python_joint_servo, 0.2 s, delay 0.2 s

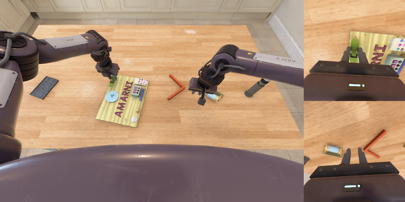R joints 80 52 -102 106 -66 -24 -27, 483 -229 112, 25 -5 -97, 21 98 0, 23. L joints 84 22 -123 54 -52 13 -63, 623 232 51, 10 -2 -99, -21 -98 -1, 25. Torso joints 774. Base. Head 0 62. Camera 121 0 705, 47 0 -89, 0 -100 0
right.servo_j([1.403, 0.906, -1.785, 1.850, -1.144, -0.426, -0.468])
right.gripper.move(0.023)
left.servo_j([1.472, 0.386, -2.153, 0.936, -0.901, 0.219, -1.104])
left.gripper.move(0.025)
torso.move(0.774)
base.move(0.000, 0.000, 0.000)
head.move(-0.001, 1.082)

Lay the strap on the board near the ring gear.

left.servo_j([1.424, 0.354, -2.161, 0.872, -0.872, 0.228, -1.115])
left.gripper.move(0.023)
head.move(0.000, 1.080)
